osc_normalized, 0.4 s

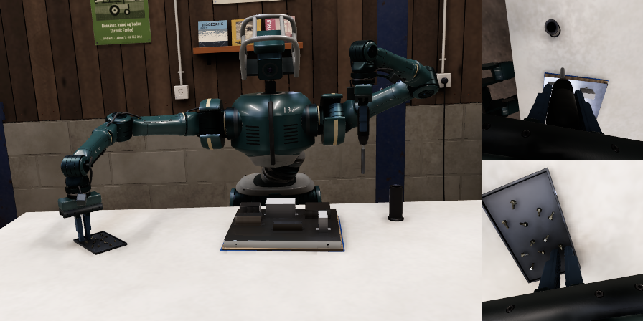R 479 -544 781, 0 0 -100, 64 -76 0, 9. L 366 267 1055, 0 0 -100, 99 -17 0, 33. Base. Camera 1792 35 1279, -97 -8 -21, -8 100 -5

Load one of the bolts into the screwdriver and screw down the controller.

[0.001, -0.006, -0.036, 0.000, 0.000, 0.000, 0.83, 0.000, 0.000, 0.000, 0.000, 0.000, 0.000, 0.72, 0.000, 0.000, 0.000]
